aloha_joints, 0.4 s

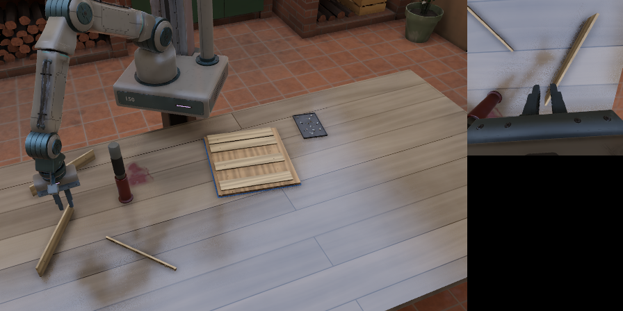R joints 16 53 11 88 -14 41 -36, 631 -81 129, 0 0 -100, 61 -80 0, 17. Torso joints 604. Base. Camera 1377 596 1097, -73 -17 -66, -23 97 0
[0.273, 0.923, 0.196, 1.532, -0.237, 0.712, -0.622, 0.16, 0.604, 0.000, 0.000, 0.000]

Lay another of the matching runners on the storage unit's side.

[0.232, 1.052, 0.091, 1.356, -0.122, 0.736, -0.323, 0.16, 0.604, 0.000, 0.000, 0.000]
